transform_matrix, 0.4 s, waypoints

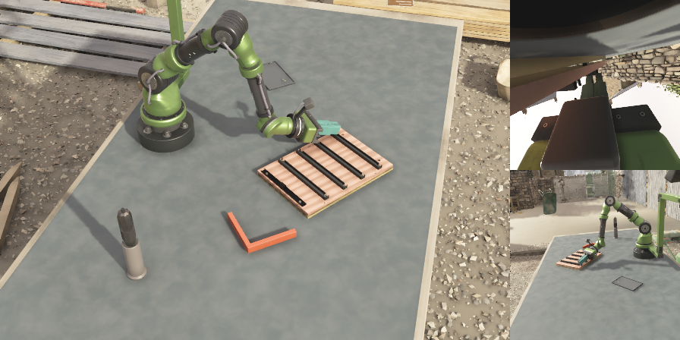R 484 110 44, 73 59 -34, -63 78 0, 5. Camera 716 -1380 1203, -23 71 -66, 96 29 -2
matrix: -0.265 -0.631 0.729 0.484 -0.214 0.775 0.594 0.110 -0.940 0.001 -0.341 0.044; gripper: 0.005

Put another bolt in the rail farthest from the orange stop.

matrix: -0.271 -0.641 0.718 0.484 -0.221 0.767 0.602 0.110 -0.937 0.005 -0.349 0.044; gripper: 0.016
